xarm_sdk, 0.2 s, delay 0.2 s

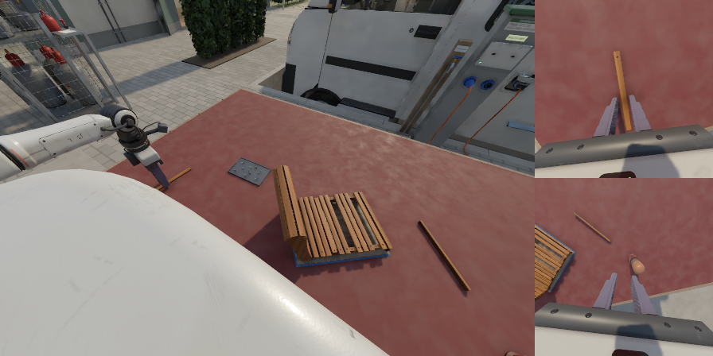R 381 -375 258, 0 0 -100, -34 -94 0, 32. L 256 600 21, -1 0 -100, -12 -99 0, 26. Base. Head 35 50. Camera 133 44 539, 53 37 -77, 57 -82 0
right.set_servo_cartesian([380.6, -375.1, 258.4, -180.0, 0.1, -19.9])
right.set_gripper_position(215)
left.set_servo_cartesian([255.6, 600.4, 21.2, 179.8, 0.4, -6.7])
left.set_gripper_position(176)
base.move(0.0, 0.0, 0.0)
head.move(34.9, 50.0)

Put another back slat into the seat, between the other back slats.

right.set_servo_cartesian([380.4, -375.1, 258.4, -180.0, 0.1, -19.9])
left.set_servo_cartesian([256.2, 599.5, 16.2, 179.8, 0.3, -6.7])
base.move(-0.2, 0.0, 0.0)
